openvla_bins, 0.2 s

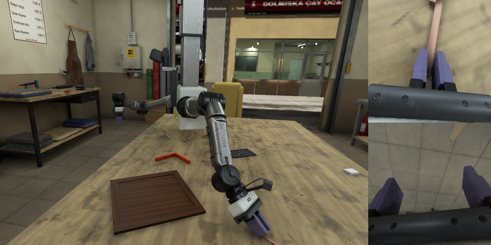R -490 -21 1615, -2 97 25, 18 25 -95, 94. L 227 313 618, 55 77 -32, -66 17 -73, 12. Base. Camera 1235, 2 -97 -25

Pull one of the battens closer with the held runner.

128 128 128 128 128 128 255 131 127 133 130 115 126 24 128 128 128
